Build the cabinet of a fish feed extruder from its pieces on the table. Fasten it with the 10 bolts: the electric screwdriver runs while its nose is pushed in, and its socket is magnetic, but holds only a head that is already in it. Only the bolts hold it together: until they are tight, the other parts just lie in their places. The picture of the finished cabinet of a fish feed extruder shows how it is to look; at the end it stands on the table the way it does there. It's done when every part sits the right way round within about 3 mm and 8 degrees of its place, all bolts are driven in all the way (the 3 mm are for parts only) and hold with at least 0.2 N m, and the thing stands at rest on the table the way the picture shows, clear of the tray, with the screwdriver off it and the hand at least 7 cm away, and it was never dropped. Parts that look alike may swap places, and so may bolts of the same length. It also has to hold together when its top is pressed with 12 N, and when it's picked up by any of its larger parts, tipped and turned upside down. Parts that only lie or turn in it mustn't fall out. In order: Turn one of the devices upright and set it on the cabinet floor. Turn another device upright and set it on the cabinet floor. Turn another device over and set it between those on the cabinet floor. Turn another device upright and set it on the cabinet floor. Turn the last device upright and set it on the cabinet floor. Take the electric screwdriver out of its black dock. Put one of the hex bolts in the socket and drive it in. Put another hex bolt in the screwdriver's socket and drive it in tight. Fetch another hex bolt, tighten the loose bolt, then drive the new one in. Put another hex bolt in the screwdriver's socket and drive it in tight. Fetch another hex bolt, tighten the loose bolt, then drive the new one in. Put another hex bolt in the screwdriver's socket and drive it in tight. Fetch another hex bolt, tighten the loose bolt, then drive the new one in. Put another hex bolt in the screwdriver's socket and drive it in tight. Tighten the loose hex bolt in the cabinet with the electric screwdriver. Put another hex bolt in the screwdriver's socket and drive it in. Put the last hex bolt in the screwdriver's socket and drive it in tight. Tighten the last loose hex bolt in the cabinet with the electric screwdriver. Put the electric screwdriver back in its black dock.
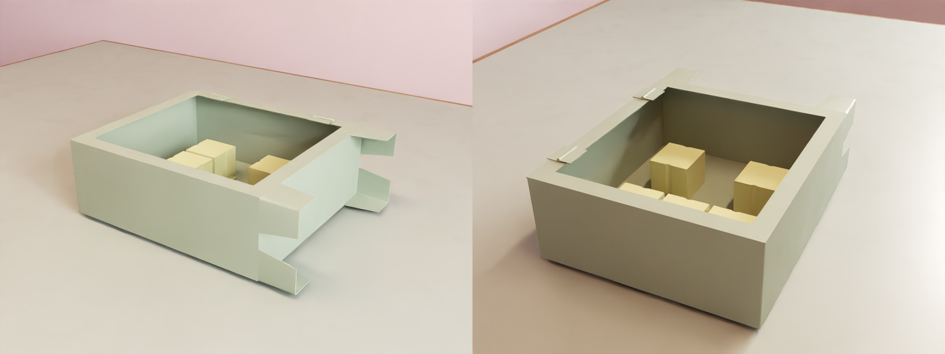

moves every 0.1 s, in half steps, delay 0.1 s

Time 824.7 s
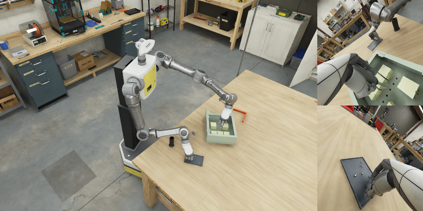C543 R555882514500600502527502404000t519544622i520556623m507548568r489546561e463849553 L628846580507600506548491587022t515469633i527431634m507431634r489454561e583784661

L498436494500490500500t493465485
L495448482500480500500t493465485e506474500
L493466466500468500500t493465485
L492482450500454500500t493465485
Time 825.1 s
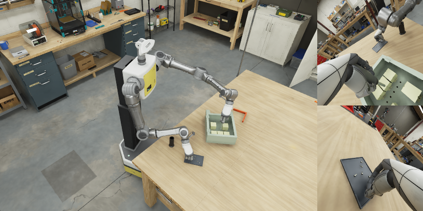C543 R555882514500600502527502404000t519544622i520556623m507548568r489546561e463848554 L628835577507600507539491591022t515469633i527431634m507431634r489454561e585779664

L488498441498448500500t493465485
L490504444498450500500t493465485
L492516460498462498500t493465485
L493530476498476498500t493465485
